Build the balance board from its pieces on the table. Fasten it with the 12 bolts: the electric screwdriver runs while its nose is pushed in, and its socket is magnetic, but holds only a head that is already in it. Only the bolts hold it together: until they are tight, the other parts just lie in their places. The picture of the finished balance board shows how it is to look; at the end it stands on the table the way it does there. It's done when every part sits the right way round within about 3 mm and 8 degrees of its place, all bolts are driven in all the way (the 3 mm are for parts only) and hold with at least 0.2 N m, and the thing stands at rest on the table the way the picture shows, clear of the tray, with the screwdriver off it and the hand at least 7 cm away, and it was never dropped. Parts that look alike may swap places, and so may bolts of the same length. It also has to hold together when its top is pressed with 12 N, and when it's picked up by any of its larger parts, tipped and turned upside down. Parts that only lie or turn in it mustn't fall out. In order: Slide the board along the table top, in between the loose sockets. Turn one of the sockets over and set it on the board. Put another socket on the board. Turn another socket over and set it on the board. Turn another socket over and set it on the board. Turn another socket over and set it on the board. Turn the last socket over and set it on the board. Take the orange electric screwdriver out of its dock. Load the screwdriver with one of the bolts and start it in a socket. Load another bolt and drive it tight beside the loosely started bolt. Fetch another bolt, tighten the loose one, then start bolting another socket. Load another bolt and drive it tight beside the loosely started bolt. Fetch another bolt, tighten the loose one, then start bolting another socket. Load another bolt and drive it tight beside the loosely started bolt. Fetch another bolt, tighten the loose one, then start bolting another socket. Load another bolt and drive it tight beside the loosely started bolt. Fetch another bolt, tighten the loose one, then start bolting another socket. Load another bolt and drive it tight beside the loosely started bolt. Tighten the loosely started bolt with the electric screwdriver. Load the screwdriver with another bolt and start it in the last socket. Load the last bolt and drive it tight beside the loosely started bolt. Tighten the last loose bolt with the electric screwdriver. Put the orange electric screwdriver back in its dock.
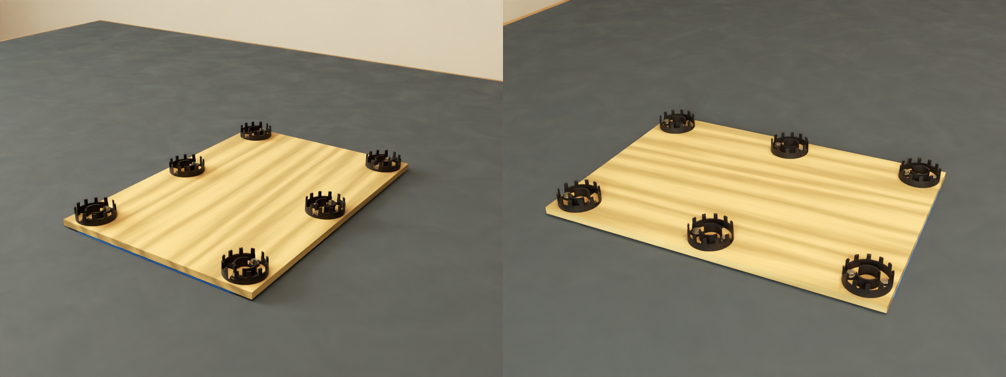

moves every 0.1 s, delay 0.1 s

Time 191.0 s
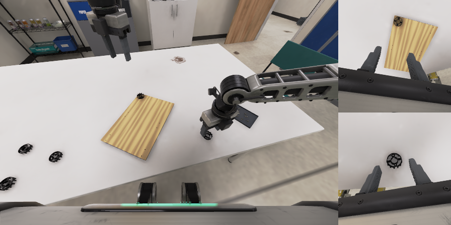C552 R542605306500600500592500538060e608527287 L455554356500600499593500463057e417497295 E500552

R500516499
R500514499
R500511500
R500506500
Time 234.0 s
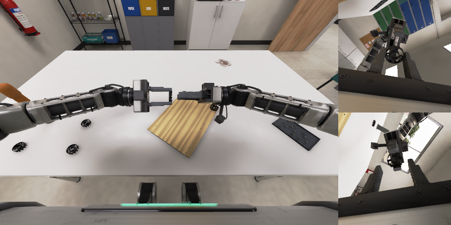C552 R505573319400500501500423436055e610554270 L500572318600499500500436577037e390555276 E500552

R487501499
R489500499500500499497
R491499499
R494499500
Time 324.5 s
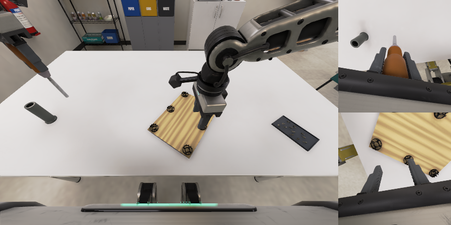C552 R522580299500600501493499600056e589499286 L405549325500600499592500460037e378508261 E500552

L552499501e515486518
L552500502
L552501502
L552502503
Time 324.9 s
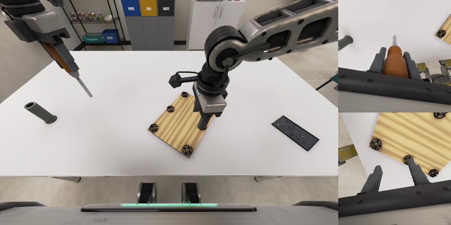C552 R522580299500600501493499600056e589499286 L425549325500600499592500460037e383504268 E500552

L546503502
L539503502501500500500e520490516
L527502502
L517500502
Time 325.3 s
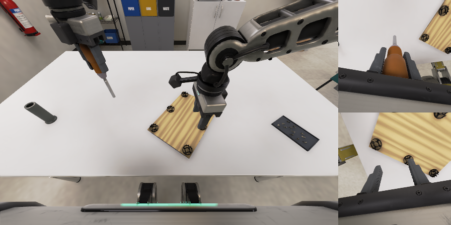C552 R522580299500600501493499600056e589499286 L445551326500600500592500460037e393499277 E500552

L508499501
hold
hold
hold
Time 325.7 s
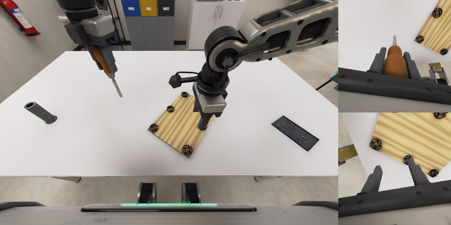C552 R522580299500600501493499600056e589499286 L450551327500600500592500460037e396499279 E500552

L500499500
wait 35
B496500501
R499500500 L498499499 B485500505
R497499500500499500500 L496498497500499500500 B470500510
R495498499 L493498495501498500500 B457499514
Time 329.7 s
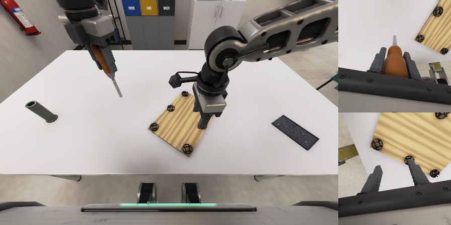C552 R522580298500600500492500600056e588499285 L449552325500600499592500461037e396498277 E500552

R495499499500499500500 L493498495501498500500 B448499517
R495500500500498500500 L494498496 B443499518
R496500501 L496499497500499500500 B442499519
L498499499 B445499518
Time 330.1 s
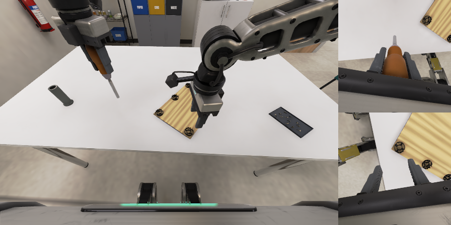C551 R523581306500600500489500599056e590500294 L450552330500600500593500464037e397500281 E500552

B452499516
R502500500 L502499502 B463500512
R504500500500501500500 L505500503499501500500 B476500508
R505501500500502500500 L507501504499502500500 B490500503
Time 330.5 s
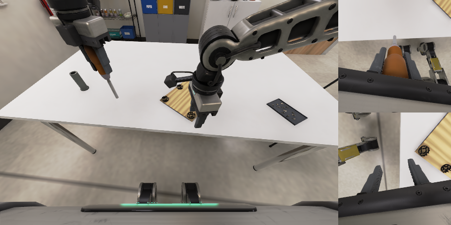C552 R524578305500600501489499599056e591498293 L451550330500600501593500464037e398498282 E500552

R507501499500503500500 L509500505500502500500 B499500494
R510501498500503500500 L513500507500503500500 B503500482
R513500496500504500500 L518499507500505500500 B503500468
R515500495500505500500 L521499508500506500500 B503500456
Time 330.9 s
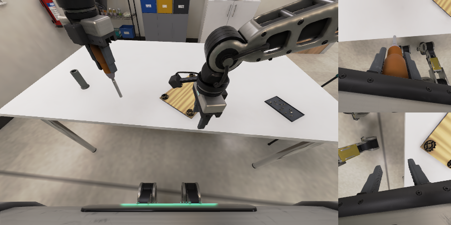C552 R523574301500600501494499600056e589494288 L451546330500600500592500460037e397493282 E500552

R516500495500505500500 L522499508500505500500 B503500446
R515500495500505500500 L520499507500505500500 B503500437
R512500495499505500500 L517499505501504500500 B503499431
R509500496500504500500 L514499503501503500500 B504499428
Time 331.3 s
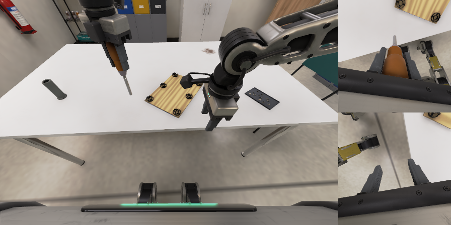C552 R538575301500600501503499600056e605495285 L469547336500600499587500451037e413493291 E500552

R506500497500502500500 L509499502500502500500 B505500428
R503500498 L504499501 B505500429
R499499500 L499499500 B504500434
R497499501500499500500 L495499498 B503500442
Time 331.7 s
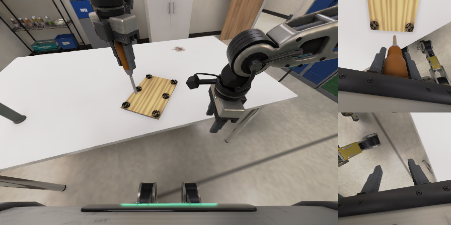C552 R537575304500600500507500600056e603496287 L470547341500600500585500448037e412493298 E500552

R493500502500498500500 L490499497500498500500 B503500452
R490500504500496500500 L485499495500496500500e489497491 B503500463
R488500505500495500500 L483499494500495500500 B502500475
R486500505500495500500e484495509 L480499493500495500500 B501500489
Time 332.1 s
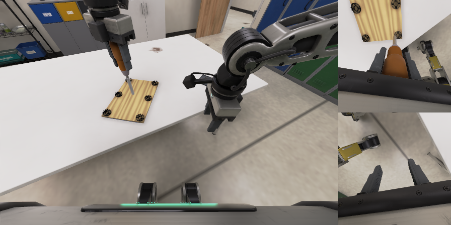C551 R537577303500600500502500600056e604497288 L468548337500600500588500452037e412495292 E500552

R484500505500495500500 L478498492500495500500 B506500502
R482500505500494500500 L476499491500494500500 B518500514
R484501506500494500500 L478501492500494500500 B533500525
R486501507500495500500 L481501493499495500500 B546501534
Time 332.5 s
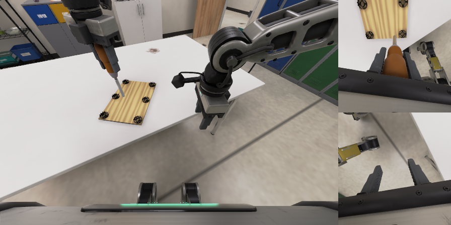C551 R529577307500600500492499600056e595496296 L456548334500600500592500462037e403495286 E500552

R488500505500496500500 L485500493499496500500 B554502539
R491500503500497500500 L488499495500496500500 B557502541
R495500501500498500500 L493499497 B555502541
R498500500 L498499498 B550502538
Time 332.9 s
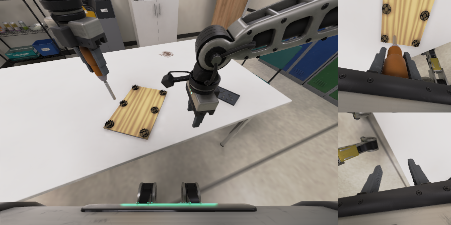C552 R519577311500600500485500599056e586497301 L445549333500600500595500468037e393497283 E500552

R501500499 L502499500500501500500 B541502531
R505500498500502500500 L506498503500502500500 B528501521
R509499496500504500500 L512498504500503500500 B513500510
R512499495501504500500 L516498505501504500500
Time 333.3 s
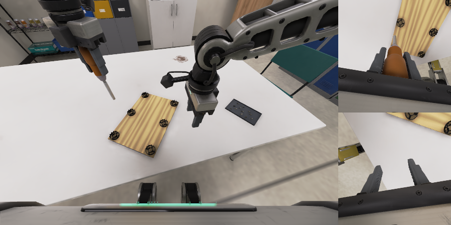C552 R520578308500600500486500599056e587497297 L446549330500600499594500467037e394497280 E500552

R511499495501503500500 L514498505501504500500
R507499498500502500500 L509499504
R503500500 L504499502500501500500
R501500500500501500500 L501499501
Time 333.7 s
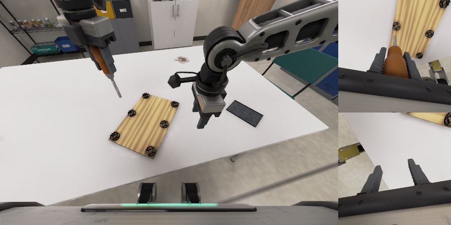C552 R524577305500600501491499600056e591497294 L452549332500600500593500462037e398497284 E500552

hold
hold
hold
hold
hold
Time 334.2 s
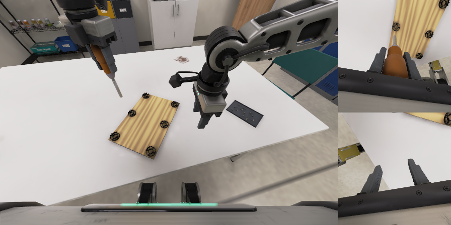C552 R525577305500600501492499600056e592497293 L452549332500600500592500462037e399497284 E500552

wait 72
R502500501500502500500
R507499503500506500500
R514497506500512500500
R522495510500521500500
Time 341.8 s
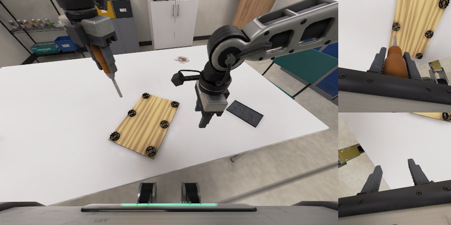C552 R527577306500600501499499600056e593497293 L452549332500600500592500462037e399497284 E500552

R530494515500528500500
R538494519500534500500
R543496522500539500500e526503477
R545498523500540500500
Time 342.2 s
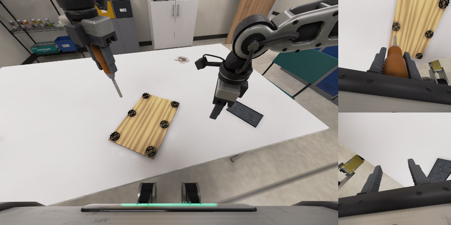C552 R541574314499600500543500590056e603498286 L452549332500600500592500462037e399497284 E500552

R545500523500540500500e523515483
R544504523500540499500
R544508522500539499500e517521488
R544508522500539499500
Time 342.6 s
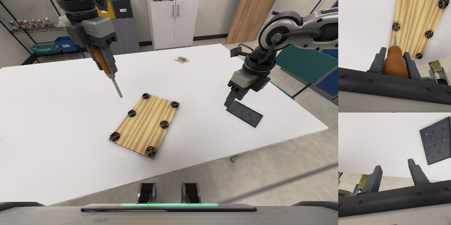C552 R561576324500600500588500548056e613504278 L452549332500600500592500462037e399497284 E500552

R544509522500540500509
R542512522500540500500e508515495
R541516521500539499524
R540519520500539499500
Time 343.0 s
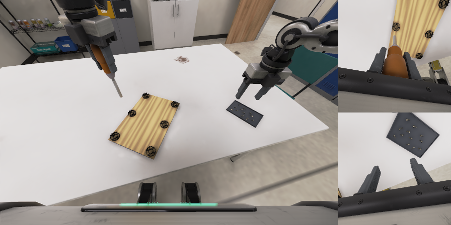C552 R580580334499600500599501488080e618511274 L452549332500600500592500462037e399497284 E500552

R537519519501538499521
R533517517501533499500
R527514513500526500500
R518510509500518500500
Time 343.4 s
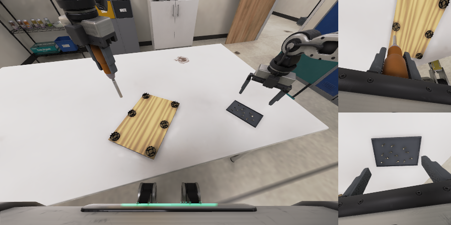C552 R596588342500600500579500439110e618516275 L452549332500600500592500462037e399497284 E500552

R511506506501511499500
hold
R501500501500501500500
hold
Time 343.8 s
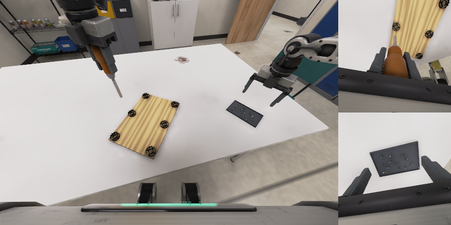C552 R600591344500600500569500428110e618517276 L452549332500600500592500462037e399497284 E500552

hold
hold
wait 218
R500501500500495500500
R500502500500488500479
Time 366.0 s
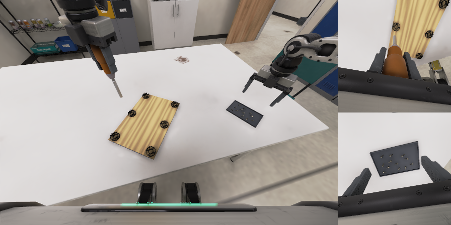C552 R600591344500600500570500429110e618517276 L452549332500600500592500462037e399497284 E500552

R500503500500479500500
R499504500500469500472
R499506500500459500500e500501501
R499508500501452500477
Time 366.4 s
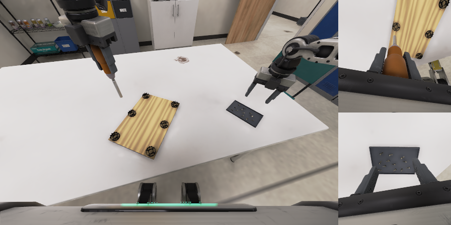C552 R600592344500600500592500461067e618518277 L452549332500600500592500462037e399496284 E500552

R499508500501448500500
R500509499500447500478
R499508501500448500500
R499510501500450500487
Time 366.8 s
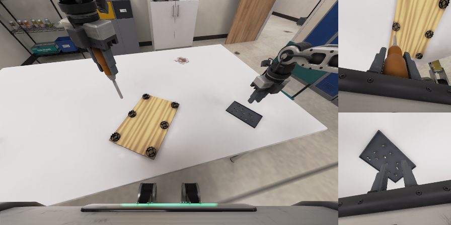C552 R600598342500600500592500538022e619522276 L453551329500600500593500462037e400498281 E500552

R499512500500457500500e498503503
R500515500500465500500
R500515500500476500500
R500516500500487500500
